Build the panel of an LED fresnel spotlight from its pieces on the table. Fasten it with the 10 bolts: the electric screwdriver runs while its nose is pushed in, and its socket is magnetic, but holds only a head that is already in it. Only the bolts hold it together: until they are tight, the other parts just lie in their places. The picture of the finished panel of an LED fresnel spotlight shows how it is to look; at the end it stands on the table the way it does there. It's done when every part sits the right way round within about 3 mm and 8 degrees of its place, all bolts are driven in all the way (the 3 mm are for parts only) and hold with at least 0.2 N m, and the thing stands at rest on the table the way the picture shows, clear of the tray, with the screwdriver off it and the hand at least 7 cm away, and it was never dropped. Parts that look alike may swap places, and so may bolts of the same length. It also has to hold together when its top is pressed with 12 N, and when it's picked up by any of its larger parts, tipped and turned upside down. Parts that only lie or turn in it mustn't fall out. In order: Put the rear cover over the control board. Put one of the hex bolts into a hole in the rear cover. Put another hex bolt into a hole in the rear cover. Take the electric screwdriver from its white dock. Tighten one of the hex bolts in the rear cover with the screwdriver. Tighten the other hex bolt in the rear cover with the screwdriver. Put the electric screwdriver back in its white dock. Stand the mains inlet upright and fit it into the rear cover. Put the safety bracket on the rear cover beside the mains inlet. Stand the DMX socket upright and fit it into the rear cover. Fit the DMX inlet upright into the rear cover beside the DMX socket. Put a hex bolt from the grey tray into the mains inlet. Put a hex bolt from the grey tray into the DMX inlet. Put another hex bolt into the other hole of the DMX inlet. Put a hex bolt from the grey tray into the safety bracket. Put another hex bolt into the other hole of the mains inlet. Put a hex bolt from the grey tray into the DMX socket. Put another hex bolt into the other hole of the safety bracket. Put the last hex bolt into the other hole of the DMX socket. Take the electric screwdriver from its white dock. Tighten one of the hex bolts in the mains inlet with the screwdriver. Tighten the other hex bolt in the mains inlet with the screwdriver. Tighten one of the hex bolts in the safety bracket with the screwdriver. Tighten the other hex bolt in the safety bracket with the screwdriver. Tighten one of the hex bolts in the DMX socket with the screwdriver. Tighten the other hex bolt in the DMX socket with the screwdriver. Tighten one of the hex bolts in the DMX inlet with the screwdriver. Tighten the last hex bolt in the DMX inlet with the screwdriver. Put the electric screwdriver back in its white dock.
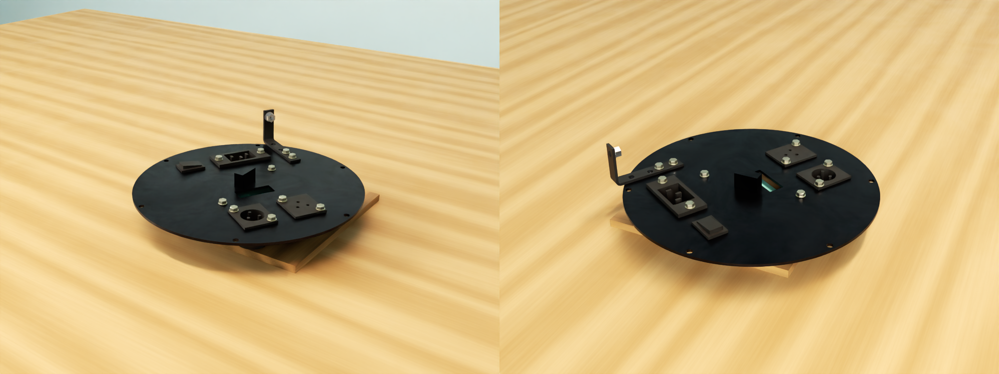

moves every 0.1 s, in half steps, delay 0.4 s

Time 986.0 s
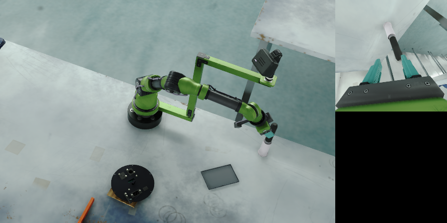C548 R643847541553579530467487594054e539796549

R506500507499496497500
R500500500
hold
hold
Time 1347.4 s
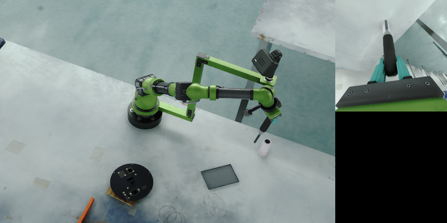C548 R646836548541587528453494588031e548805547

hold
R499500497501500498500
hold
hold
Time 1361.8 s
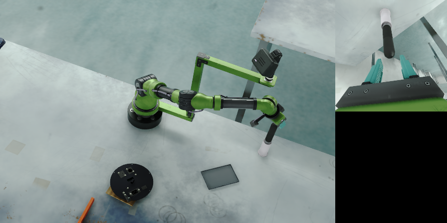C548 R655848554546582534442500581048e551813543

R413494441497516520500
R411496442497516520503
R411496442496516522500
R410496444494516521505
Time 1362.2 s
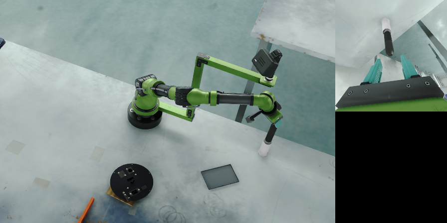C548 R645842547542586530446497584052e547808544

R410496444495516519500e452476503
R410496444495516519500
R409494446492516521500
R409494446492516521504
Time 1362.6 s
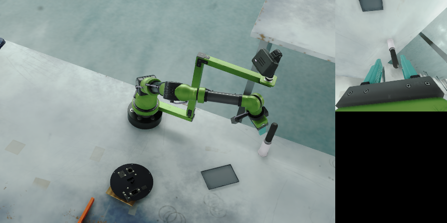C548 R626841535532592523458492590055e535801543

R409494448493516519500
R407494447491518518500e461480513
R407494445488518519500
R410494449491516518500
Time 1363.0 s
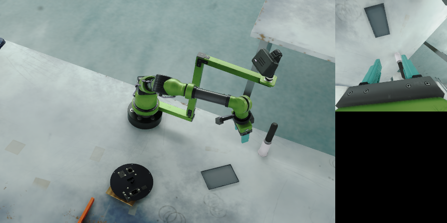C548 R609840524522596516469492595056e525795544

R417494453492516516500
R428496459492514514500
R449496472494510510500
R468498483495506507500
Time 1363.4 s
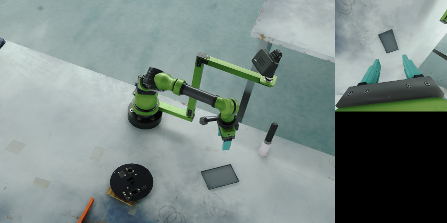C548 R587838511509599506484495599060e516790548

R484500492
hold
R500500500
hold
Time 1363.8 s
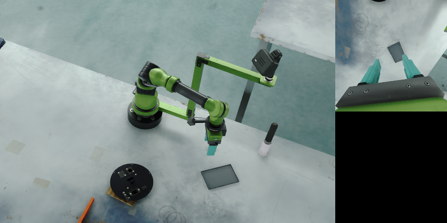C548 R574837504502600501493499600060e512788551

hold
hold
hold
hold
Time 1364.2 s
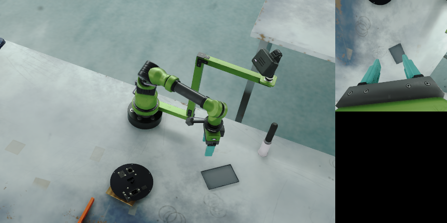C548 R572837503500600500494500600060e512787552

hold
hold
hold
hold
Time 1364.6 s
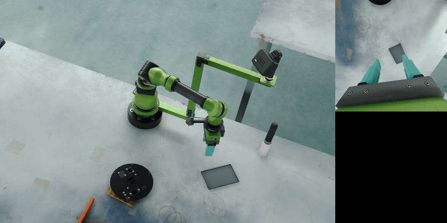C548 R572837503500600500494500600060e512787552

hold
hold
hold
hold
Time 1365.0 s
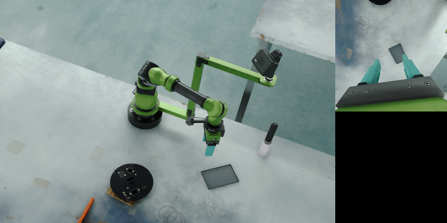C548 R572837503500600500494500600060e512787552

done
